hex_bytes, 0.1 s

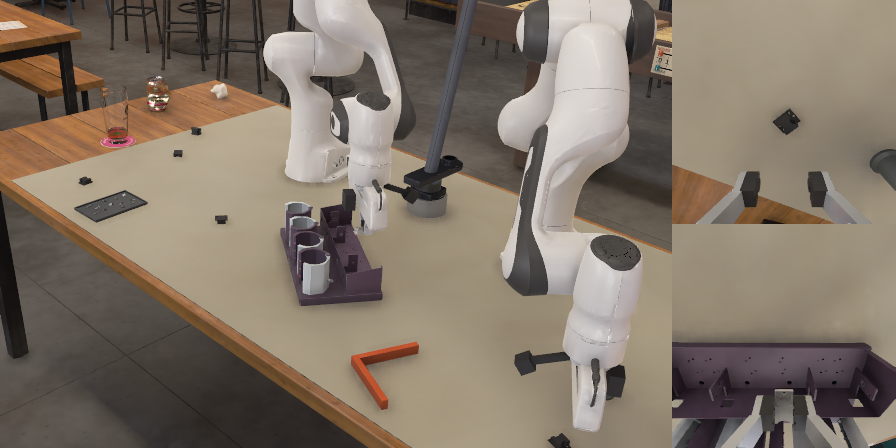R 94 781 1501, 0 100 -1, 20 -1 -98, 14. L 409 805 958, 0 100 0, 25 0 97, 40. Camera 888, 2 46 89, 100 -4 0

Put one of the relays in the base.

7EE801827800800800E417FD80180D8008007A98CC
